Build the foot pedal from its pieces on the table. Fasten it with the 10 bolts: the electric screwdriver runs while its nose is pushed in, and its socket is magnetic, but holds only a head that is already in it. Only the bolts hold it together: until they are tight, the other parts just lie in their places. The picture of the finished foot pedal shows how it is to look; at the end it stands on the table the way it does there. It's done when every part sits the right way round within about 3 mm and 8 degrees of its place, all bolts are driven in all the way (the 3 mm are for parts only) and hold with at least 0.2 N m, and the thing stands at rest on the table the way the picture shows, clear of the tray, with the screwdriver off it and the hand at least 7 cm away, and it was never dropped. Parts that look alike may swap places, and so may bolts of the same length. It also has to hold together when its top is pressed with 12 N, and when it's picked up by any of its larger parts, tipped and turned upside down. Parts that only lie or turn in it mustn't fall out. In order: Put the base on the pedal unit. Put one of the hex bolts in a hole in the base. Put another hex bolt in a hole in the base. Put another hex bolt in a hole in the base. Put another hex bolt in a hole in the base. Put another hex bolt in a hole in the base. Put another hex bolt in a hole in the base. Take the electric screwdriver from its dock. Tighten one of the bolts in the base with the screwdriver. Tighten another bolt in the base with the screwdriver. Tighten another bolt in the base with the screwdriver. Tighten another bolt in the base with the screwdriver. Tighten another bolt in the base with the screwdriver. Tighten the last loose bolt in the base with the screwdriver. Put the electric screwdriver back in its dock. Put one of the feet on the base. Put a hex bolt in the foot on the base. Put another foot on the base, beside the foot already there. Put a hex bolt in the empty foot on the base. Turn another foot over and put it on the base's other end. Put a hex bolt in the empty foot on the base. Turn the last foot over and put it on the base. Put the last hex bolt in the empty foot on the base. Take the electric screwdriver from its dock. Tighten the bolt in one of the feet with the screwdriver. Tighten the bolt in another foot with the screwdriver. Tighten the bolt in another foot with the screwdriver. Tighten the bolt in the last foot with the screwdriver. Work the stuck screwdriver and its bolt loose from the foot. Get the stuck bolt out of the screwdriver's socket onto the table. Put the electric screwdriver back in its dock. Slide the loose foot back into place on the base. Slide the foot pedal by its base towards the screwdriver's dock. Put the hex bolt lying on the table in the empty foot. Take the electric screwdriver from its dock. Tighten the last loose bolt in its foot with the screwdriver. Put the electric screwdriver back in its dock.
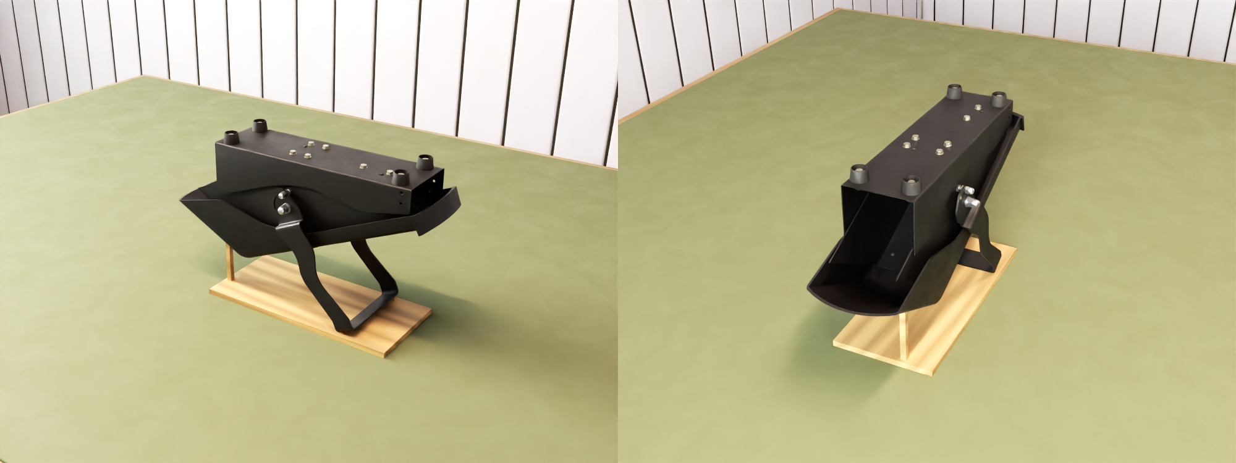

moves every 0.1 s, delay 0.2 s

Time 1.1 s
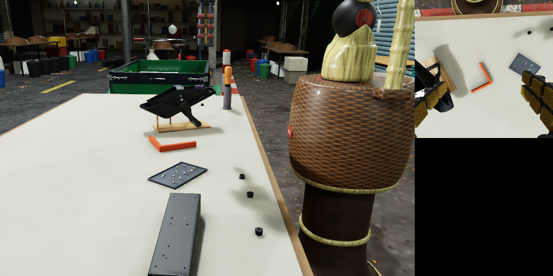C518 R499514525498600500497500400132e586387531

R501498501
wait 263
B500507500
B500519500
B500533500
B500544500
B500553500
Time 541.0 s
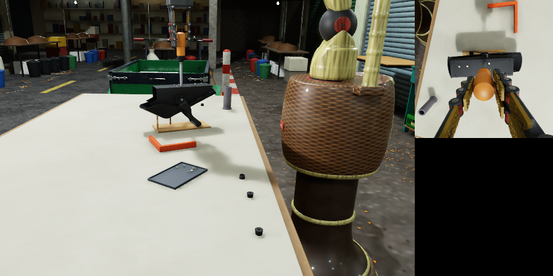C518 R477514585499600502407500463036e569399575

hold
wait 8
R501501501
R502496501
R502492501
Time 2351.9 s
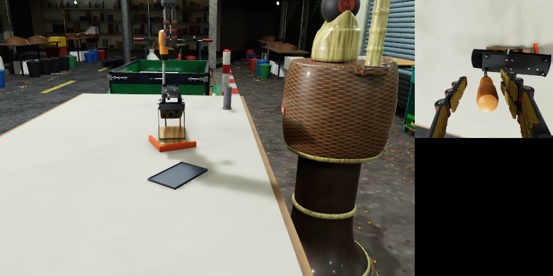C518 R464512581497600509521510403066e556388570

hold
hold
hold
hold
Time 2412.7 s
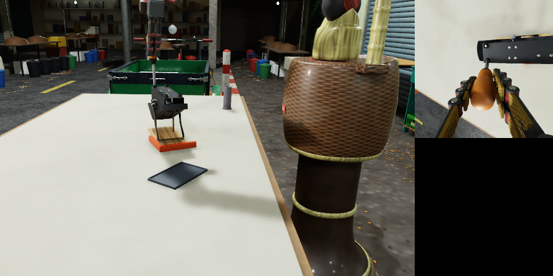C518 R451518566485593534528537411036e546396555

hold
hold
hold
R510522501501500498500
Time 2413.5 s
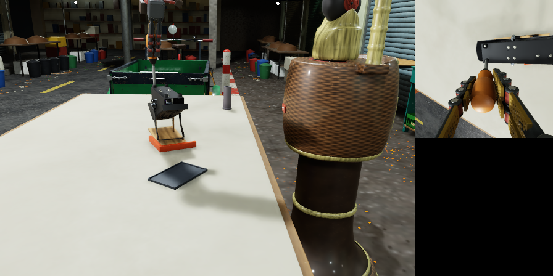C518 R451519565485593534527537411035e546397555

hold
R508525502
R509525502
hold
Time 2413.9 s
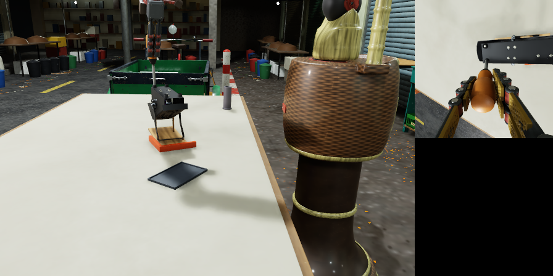C518 R451519565486592535527538412035e545397554

hold
R509525504
R510524504
R510524503503500499500
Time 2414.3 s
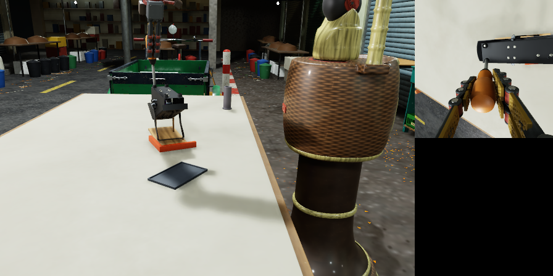C518 R450519565486592536527539412035e545398554

R509525501505500500500
R508525500506500500500
R508526500506499500500
R508525500505499500500
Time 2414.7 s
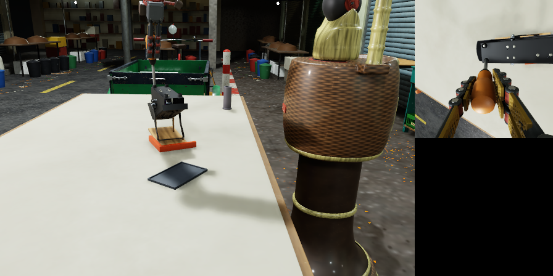C518 R451520564485591538526540412035e545398553

R509525501
hold
hold
hold
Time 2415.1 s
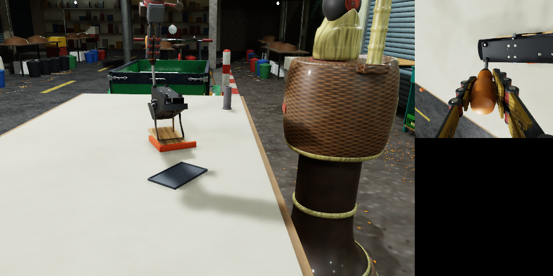C518 R450520564483590539526543413035e545398552

hold
R509523501
R509522501
hold
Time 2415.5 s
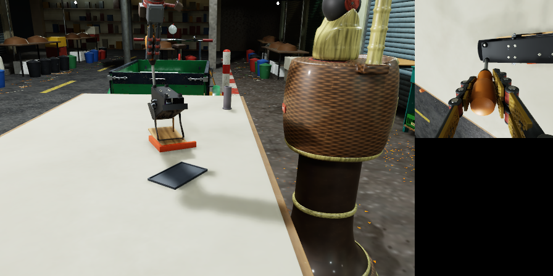C518 R450521564484590540525543413035e544399552

R509523500504499499500
R508523499506499499500
R508523498506499500500
R508523499
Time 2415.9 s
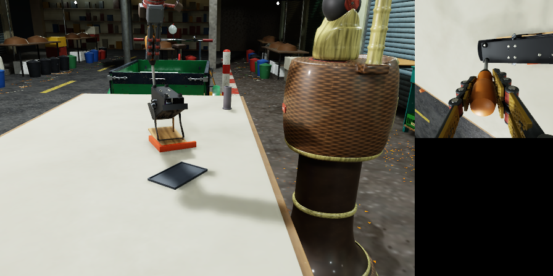C518 R450521564484590540526543414035e544399552

hold
hold
hold
R508522499
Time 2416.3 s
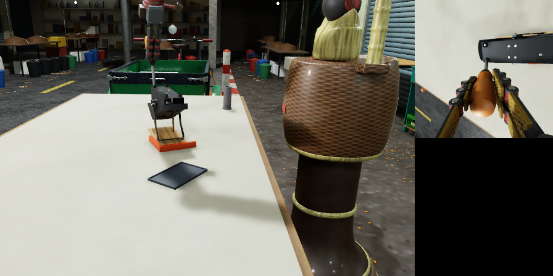C518 R450521563483590541526544414035e544400551

hold
hold
hold
R507516505501500498500
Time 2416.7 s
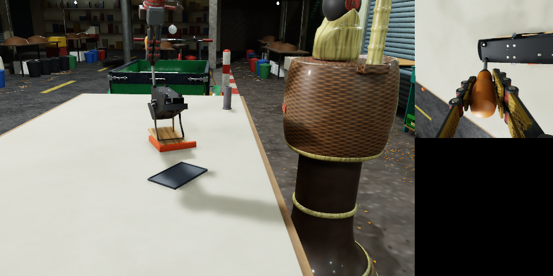C518 R450522562483589542526545415035e544400551

R506511510497500497500
R504507515493500497500
R504504516493501497500
R504503513494501497500
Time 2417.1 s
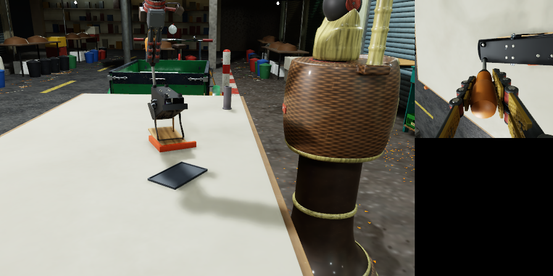C518 R451522561483588543527546416034e544400550

R503502509494501496500
R502499507493500497500
R502498507493500498500
R503498506
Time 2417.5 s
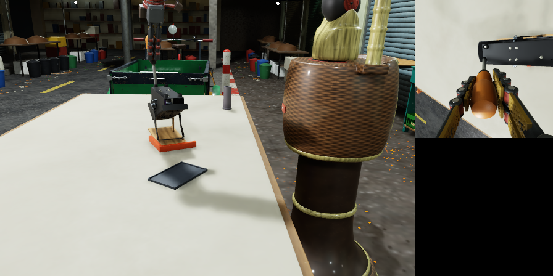C518 R450521566486592537527540413034e544398553

hold
R503501502498500499500
hold
hold
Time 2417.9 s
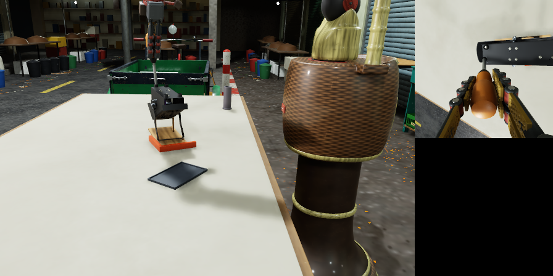C518 R451520567487593534528536411034e545397556

hold
hold
hold
hold
